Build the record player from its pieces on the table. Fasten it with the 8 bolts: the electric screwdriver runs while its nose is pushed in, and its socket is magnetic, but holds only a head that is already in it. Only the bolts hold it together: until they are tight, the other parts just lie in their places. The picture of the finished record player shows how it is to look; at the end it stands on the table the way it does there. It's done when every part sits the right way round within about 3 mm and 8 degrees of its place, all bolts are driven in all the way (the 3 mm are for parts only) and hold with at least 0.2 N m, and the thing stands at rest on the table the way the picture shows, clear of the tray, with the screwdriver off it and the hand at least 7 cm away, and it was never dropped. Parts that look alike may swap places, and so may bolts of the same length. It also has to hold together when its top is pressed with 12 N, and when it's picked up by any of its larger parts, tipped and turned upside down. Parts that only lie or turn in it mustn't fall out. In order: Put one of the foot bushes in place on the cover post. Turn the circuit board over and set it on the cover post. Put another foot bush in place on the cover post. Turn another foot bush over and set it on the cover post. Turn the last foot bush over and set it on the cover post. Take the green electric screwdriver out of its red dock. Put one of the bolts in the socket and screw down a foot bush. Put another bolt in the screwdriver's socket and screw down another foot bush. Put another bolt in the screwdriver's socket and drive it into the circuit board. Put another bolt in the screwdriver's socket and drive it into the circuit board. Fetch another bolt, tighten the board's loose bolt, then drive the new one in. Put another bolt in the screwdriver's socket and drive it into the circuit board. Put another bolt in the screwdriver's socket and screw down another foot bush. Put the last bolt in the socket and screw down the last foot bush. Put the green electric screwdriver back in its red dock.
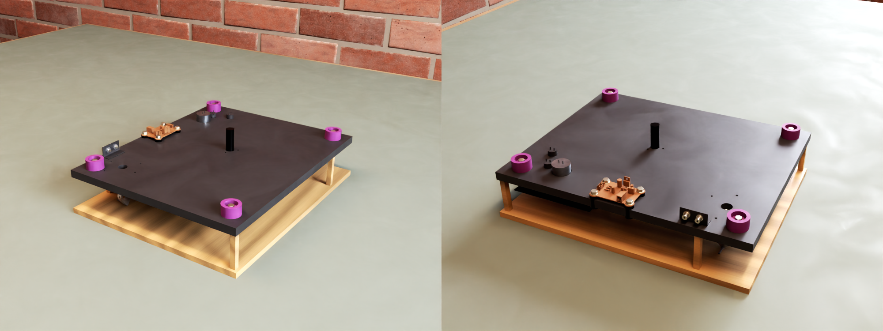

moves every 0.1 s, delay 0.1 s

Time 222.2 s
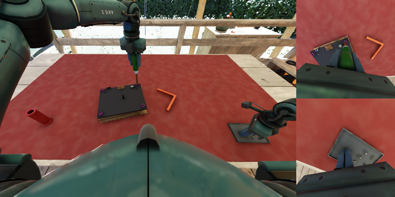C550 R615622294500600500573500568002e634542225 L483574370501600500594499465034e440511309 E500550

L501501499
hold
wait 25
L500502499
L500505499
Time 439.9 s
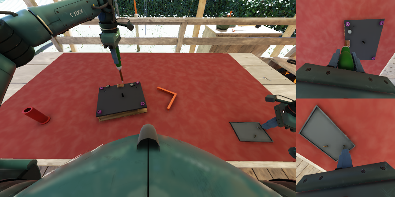C550 R639613299500600500554500584000e634534228 L462567368500600500496500400034e418523308 E500550

hold
hold
hold
hold
hold
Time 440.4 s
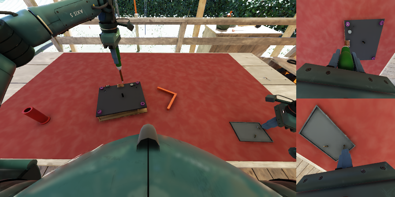C550 R639613299500600500554500584000e634534228 L462567368500600500496500400034e418523308 E500550

hold
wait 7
R500501500500502500500 L500500500
R499503499500511500500 L500503499
R499507497500518500500 L500506499
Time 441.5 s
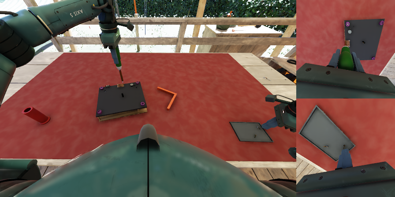C550 R639613299500600500557500582000e634534228 L462567368500600500496500400034e417523308 E500550

R499509497500514500500 L500505499
R500508498500507500500
R500505500
R499502500
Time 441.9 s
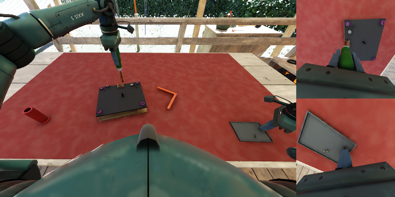C550 R638617298500600500570500571000e634534228 L462569368500600500496500400034e417524308 E500550

R497501502
R496501504
R495500505
R495500504
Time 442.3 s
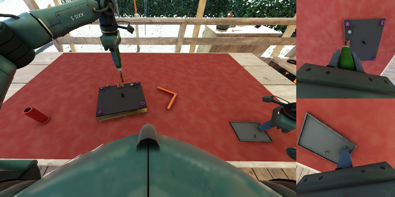C550 R637617299500600500570500571000e635534230 L462569368500600500496500400034e417524308 E500550

R497497503
R499494501500502500514
R501492497500508500509
R502491494500514500500
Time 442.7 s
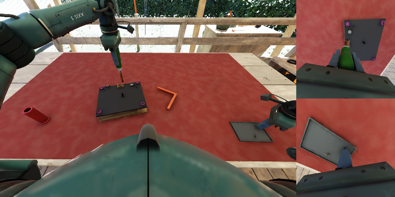C550 R636615300500600500572500570003e634534229 L462569368500600500496500400034e417524308 E500550

R502494495500511500500
hold
hold
hold
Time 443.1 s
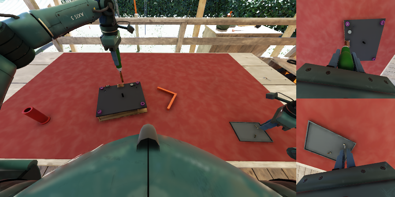C550 R637613298500600500580500560008e634533228 L462569368500600500496500400034e417524308 E500550

L500499500
hold
hold
hold
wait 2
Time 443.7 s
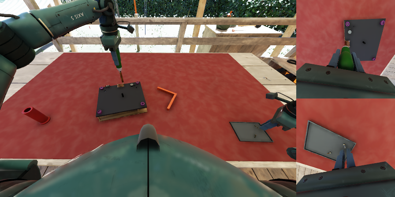C550 R637613298500600500580500561008e634533228 L462569368500600500496500400034e417524308 E500550

hold
hold
hold
hold
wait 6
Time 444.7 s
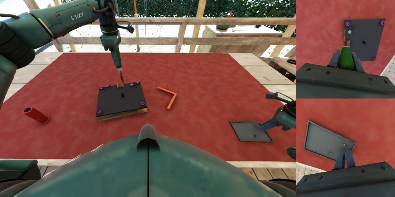C550 R637613298500600500580500561008e634533228 L462569368500600500496500400034e417524308 E500550

hold
hold
hold
hold
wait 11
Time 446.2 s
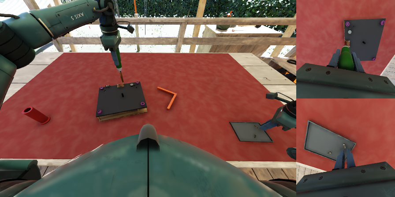C550 R637613298500600500580500561008e634533228 L462569368500600500496500400034e417524308 E500550

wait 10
L500499500500500499500
L499500500
L499501500
L500503500
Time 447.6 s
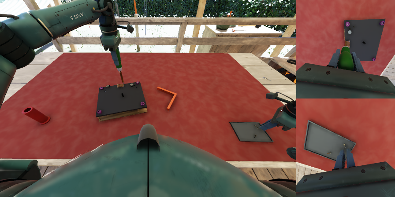C550 R637613298500600500580500561008e634533228 L462569368501600500496500400034e417524308 E500550

L500503500
L500502499
L500502500
L500503500
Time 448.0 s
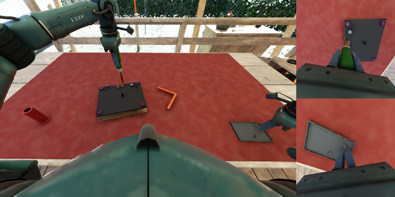C550 R637613298500600500580500561008e634533228 L462570368501600500496500400034e416525308 E500550

L500503500
L500503499
hold
L500499500
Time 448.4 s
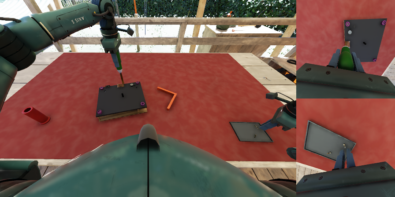C550 R637613298500600500580500561008e634533228 L462571368501600500496500400034e416526308 E500550

hold
hold
hold
hold
hold
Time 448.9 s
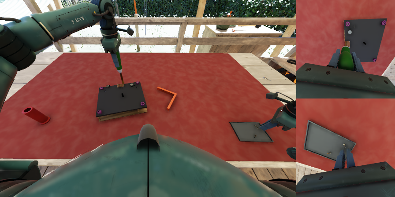C550 R637613298500600500580500561008e634533228 L462571368501600500496500400034e416526308 E500550

hold
hold
hold
hold
hold
hold
hold
hold
hold
hold
hold
hold
hold
hold
hold
hold
hold
hold
hold
hold
hold
hold
hold
hold
hold
hold
hold
hold
hold
hold
hold
hold
hold
hold
L500500500
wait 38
L500503500
L500506500
L500507500
L500507500
L500507500
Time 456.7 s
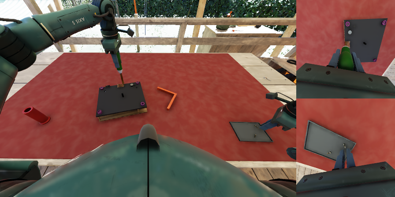C550 R637613298500600500580500561008e634533228 L462572368501600500496500400034e416526308 E500550

hold
hold
L500506501
L500507500
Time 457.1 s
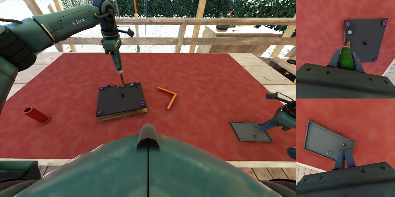C550 R637613298500600500580500561008e634533228 L462572368501600500496500400034e416526308 E500550

hold
hold
hold
hold
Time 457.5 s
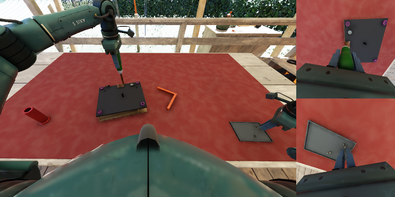C550 R637613298500600500580500561008e634533228 L462573368501600500496500400034e416526308 E500550

hold
hold
L500507501
hold
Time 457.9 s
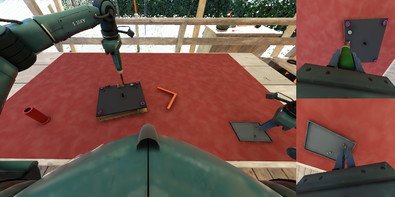C550 R637613298500600500580500561008e634533228 L462573368501600500496500400034e416526308 E500550

hold
L500506500
hold
Le498512501
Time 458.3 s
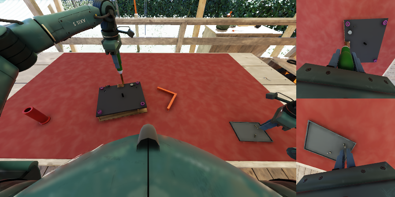C550 R637613298500600500580500561008e634533228 L462573368501600500496500400034e416526308 E500550

hold
L500507501
hold
hold
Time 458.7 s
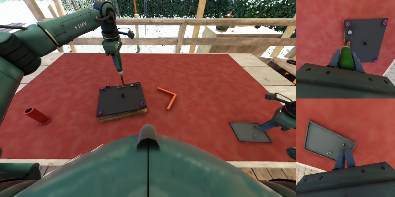C550 R637614299500600500580500561008e634534228 L462574368501600500496500400034e416530309 E500550

L500507500
hold
hold
hold
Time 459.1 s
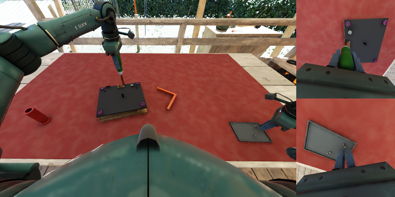C550 R637614299500600500580500561008e634534228 L462574368501600500496500400034e416530309 E500550

hold
hold
L500507500
hold
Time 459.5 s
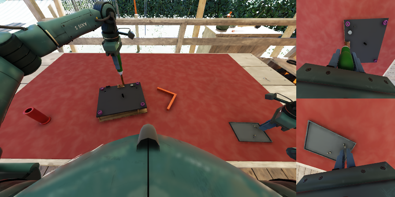C550 R637614298500600500580500561008e634534228 L462574368501600500496500400034e416530309 E500550

hold
hold
L500507501
hold
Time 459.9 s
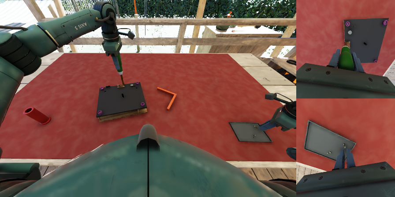C550 R637614298500600500580500561008e634534228 L462575368501600500496500400034e416530309 E500550

L500507500
hold
hold
L500506500e499508500
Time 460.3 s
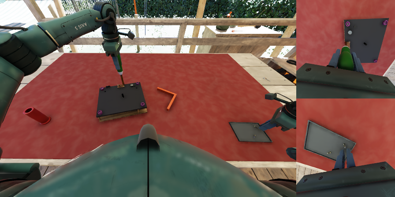C550 R637614299500600500580500561008e634534228 L462575368501600500496500400034e416530309 E500550

L499503501
L499500501500499499500
L499498500
L500499500500498500500
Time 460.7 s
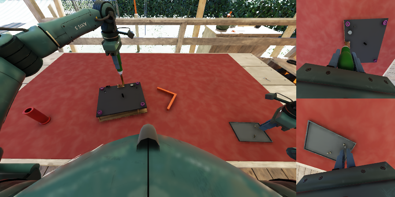C550 R637614298500600500580500561008e634533228 L462574368502600500497500400034e416531309 E500550

L500500500500496500500
L500500500500496500500
L500499500500501500500
L500499500500504500500
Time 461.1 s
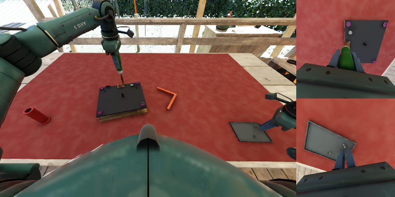C550 R637614298500600500580500561008e634533228 L462573368502600500501500400034e416531308 E500550

L500498500500502500500
L500497500500498500500
L500495500
L500493500
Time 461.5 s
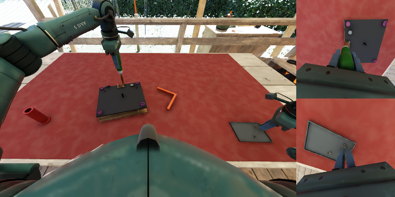C550 R637614298500600500580500561008e634533228 L462573368502600500500500400034e416530308 E500550

hold
hold
hold
hold
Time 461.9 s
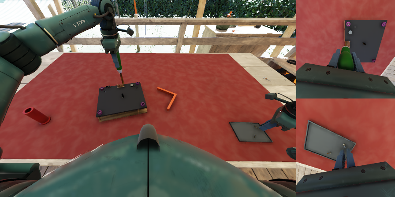C550 R637614298500600500580500561008e634533228 L462572368501600500500500400034e416530308 E500550

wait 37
R499501500500502500500
R498504502500506500500
R497508503500509500500
R498509502500507500500
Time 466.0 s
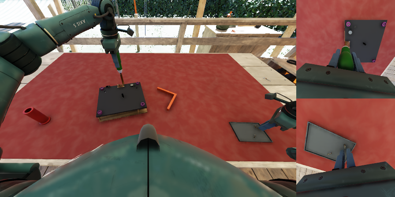C550 R636615299500600500583500556008e634534229 L462572368501600500500500400034e416530308 E500550

R498509501
R499506501
R500504500
hold
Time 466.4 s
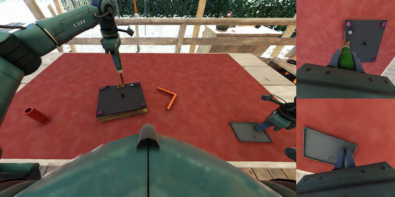C550 R635619299500600500585500552008e635535230 L462572368501600500500500400034e416530308 E500550

hold
R500500500500500500492
hold
hold
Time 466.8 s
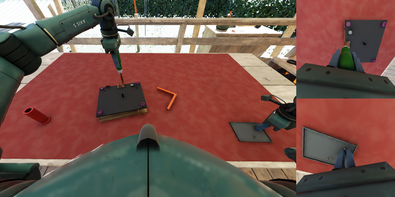C550 R636619299500600500585500552003e635535230 L462572368501600500500500400034e416530308 E500550

hold
hold
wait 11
R500499500 L500498500
R499492500 L501491498500500499500
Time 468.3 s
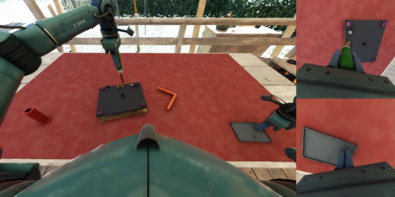C550 R636619299500600500585500552002e635535230 L462572368501600500500500400034e416530308 E500550

R495484501500499501500 L504484496500500498500
R483479503500496503500 L512478488500499495500
R471479507500492506500 L520477479500499491500
R460478510501489509500 L528478470500498487500
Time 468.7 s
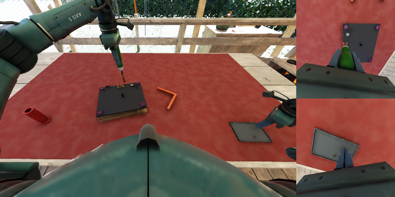C550 R629611301496600500582504557002e634534229 L466564363509600500500500400034e414528307 E500550

R453479512501488510500e501507507 L533481466499498485500
R450481512502487511500 L536483463499498483500
R449482513502487511500 L538485462499498483500
R447483513502487511500 L538485462499497482500e487506494
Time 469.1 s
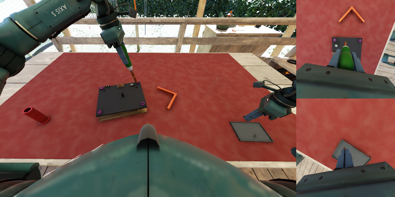C550 R608602306480598500569513572002e635536234 L481556348532595500504499400034e407530305 E500550

R446486513503487511500 L538487462498498482500
R446486514504486512500 L536490464498498483500
R447486514505487512500 L532494467498498485500
R446487515505487512500 L525501476499499489500
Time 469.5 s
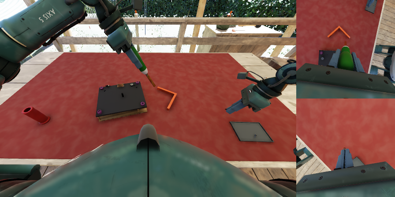C550 R586595312465594500550519584002e634539243 L496552333553585500506496400034e404533303 E500550

R445489514506487512500 L519506486499500493500
R445491514506487511500e494508529 L514509494
R445492514507488511500 L510509497
R446493514507488512500 L505506499
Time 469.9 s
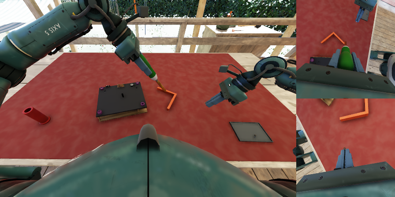C550 R562592318450587500530518594002e632545256 L502556328558582499506494400034e404537303 E500550

R446495513508488512500e489511530
R446495514509489512500
R447495514509490511500 L500499499501500499500
R451496512508490510500
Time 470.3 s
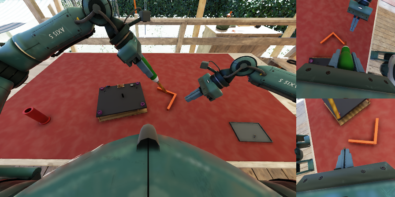C550 R539590324436577500512509599002e626550269 L503556328558581499506495400034e405537304 E500550

R458498511508492509500
R468498508506494508500
R478499506504496505500
R489499503503498503500
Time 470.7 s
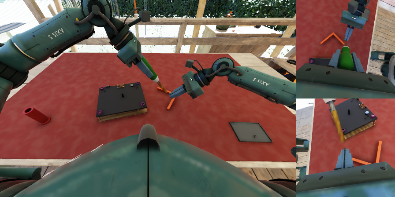C550 R525589328428570500501501600002e620555278 L503557328558581500506495400034e404537303 E500550

R497500500501500501500
R501499500 L500499500
hold
hold
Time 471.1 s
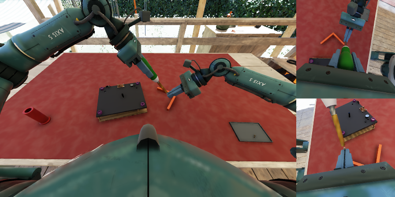C550 R524589328428569500501500600002e620555278 L503557328559581500506495400034e404537303 E500550

hold
R500500499
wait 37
L500501500
L500503500
L501504500
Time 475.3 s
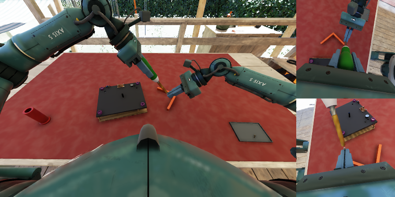C550 R524589328428569500501501600002e620555278 L503557328558581500506495400034e404538303 E500550

L502504500500500499500
L502503500
L502502500
L502501500
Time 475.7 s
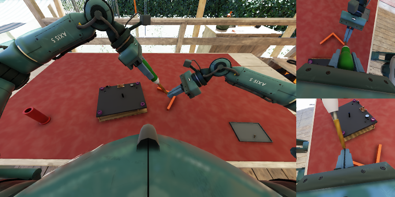C550 R524589328428569500501501600002e620555278 L504559328559581500506495400034e405539303 E500550

L501502500
L501502500
hold
hold
